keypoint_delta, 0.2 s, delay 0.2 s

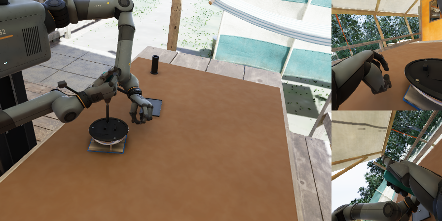R -155 453 923, 23 -33 91, 94 -16 -30, 0, tips 72 93 78, 24 39 90, 6 27 76, -12 26 70. L -40 663 886, 1 76 -64, -74 44 51, 1, tips 17 -34 107, 25 -59 109, 6 -44 75, -13 -40 67. Base. Camera 1478, 6 55 83, 99 -10 0

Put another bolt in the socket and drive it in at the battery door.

R498492500501502501501502501t494502501i500499492m500502493r500502493 L499500500504497498497501503t500500500i500500500m500500499r500500499 B500500500
